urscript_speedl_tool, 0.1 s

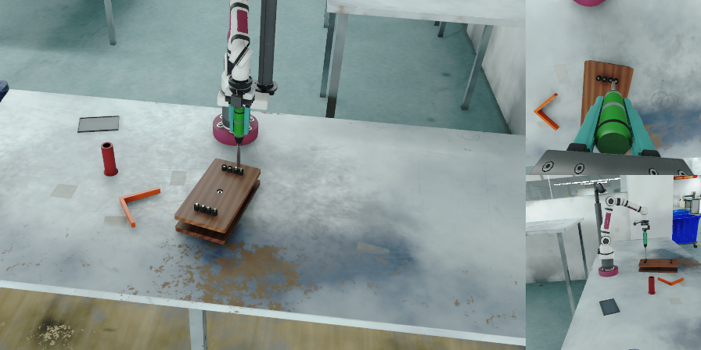R -34 951 1441, -1 100 0, 96 0 -27, 34. Camera 1191, 2 62 79, 100 -4 0

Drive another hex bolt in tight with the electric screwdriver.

speedl(in_tool([0.000, 0.007, 0.000, 0.00, 0.00, 0.00]), a=5)
rq_move(255)
